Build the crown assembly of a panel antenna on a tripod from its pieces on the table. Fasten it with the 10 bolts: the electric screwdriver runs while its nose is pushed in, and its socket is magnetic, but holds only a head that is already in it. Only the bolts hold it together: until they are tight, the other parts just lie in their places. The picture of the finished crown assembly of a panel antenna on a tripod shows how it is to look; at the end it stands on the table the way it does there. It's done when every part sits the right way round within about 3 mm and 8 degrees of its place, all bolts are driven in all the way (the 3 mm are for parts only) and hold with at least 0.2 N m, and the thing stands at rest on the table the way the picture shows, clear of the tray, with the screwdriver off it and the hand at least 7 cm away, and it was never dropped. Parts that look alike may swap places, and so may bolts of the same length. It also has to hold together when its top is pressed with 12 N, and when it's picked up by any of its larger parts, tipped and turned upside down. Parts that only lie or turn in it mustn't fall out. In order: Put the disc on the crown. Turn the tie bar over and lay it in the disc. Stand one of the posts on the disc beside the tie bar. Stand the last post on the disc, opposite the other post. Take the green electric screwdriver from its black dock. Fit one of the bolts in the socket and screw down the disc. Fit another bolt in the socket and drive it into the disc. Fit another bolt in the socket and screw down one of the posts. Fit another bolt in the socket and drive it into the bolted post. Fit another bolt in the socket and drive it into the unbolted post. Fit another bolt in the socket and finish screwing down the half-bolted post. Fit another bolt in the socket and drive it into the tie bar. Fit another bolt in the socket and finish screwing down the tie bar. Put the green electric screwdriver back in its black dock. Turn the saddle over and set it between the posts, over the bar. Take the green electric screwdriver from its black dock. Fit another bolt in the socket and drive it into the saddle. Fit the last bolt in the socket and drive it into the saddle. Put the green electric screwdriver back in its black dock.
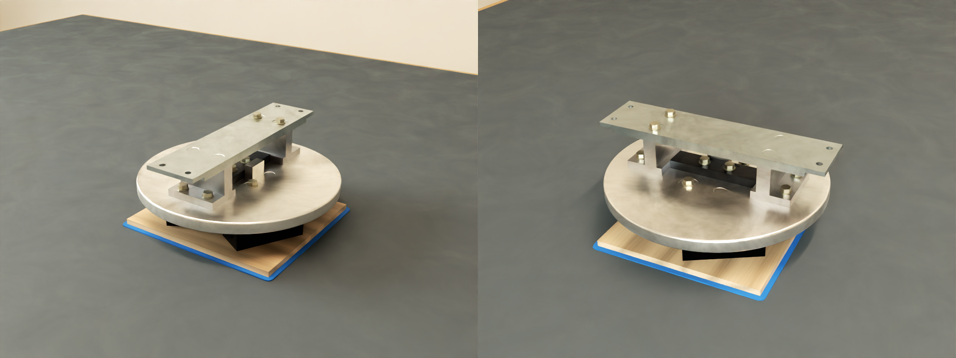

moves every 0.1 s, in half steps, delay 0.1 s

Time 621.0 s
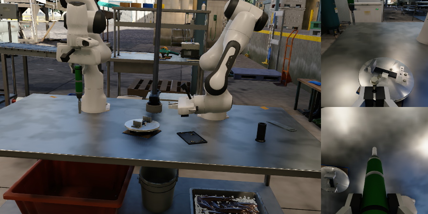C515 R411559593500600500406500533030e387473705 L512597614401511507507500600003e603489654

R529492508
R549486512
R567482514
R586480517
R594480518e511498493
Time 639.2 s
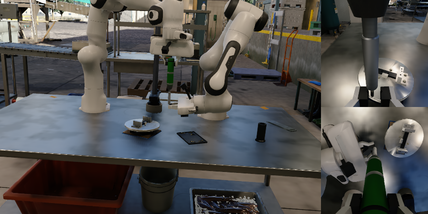C515 R512549613500600500406500533030e429476697 L512597614401511507507500600018e603489654

hold
hold
hold
R490498501 L504500500
R476496504 L512500501
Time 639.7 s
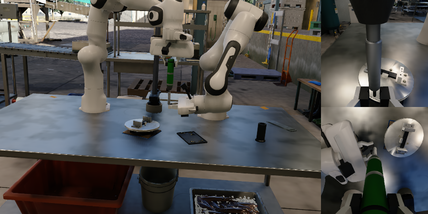C515 R512550613499600500406499533030e429477697 L512597614401511507507500600012e603489654

R450502502 L526498500496500498497
R428514500 L540496499492500497500
R409524498 L544500494477502490500e496480528
R401528496 L543510490456506480500
R399534495 L539516487441512473500
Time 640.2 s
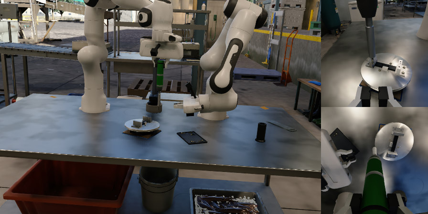C515 R498553613500600500406500533030e418473699 L520597613401515507508508599009e603485659

R399538495 L533520487433516468500
R411544498 L527522486431520466504
R428550498 L523524486433526466500
R454550500498500502500 L521524484437530465500
R478540500 L521522486439532463500
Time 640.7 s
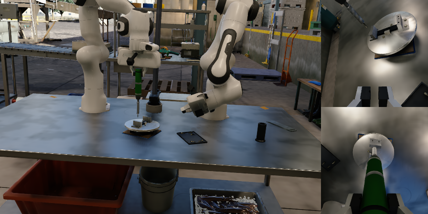C515 R474564612500600500406500533030e405471701 L528602610411544504532557575013e594479667

R496526500 L521522486441536463497
L523526486443540463500
R502500500 L523526484445542463500
L525520484448546460500
L523518486452550460500
